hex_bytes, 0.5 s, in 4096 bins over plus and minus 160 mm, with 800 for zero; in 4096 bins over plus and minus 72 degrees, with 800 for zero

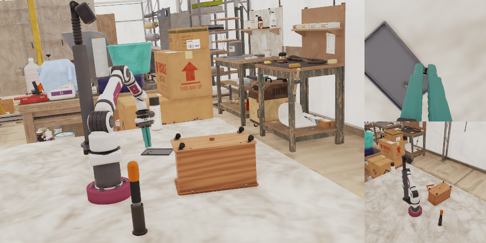R -212 551 1938, 8 99 -13, -85 0 -52, 6. Camera 608, -2 22 97, 100 8 0

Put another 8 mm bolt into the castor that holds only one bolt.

A8A9CA8D889180A49CFFC
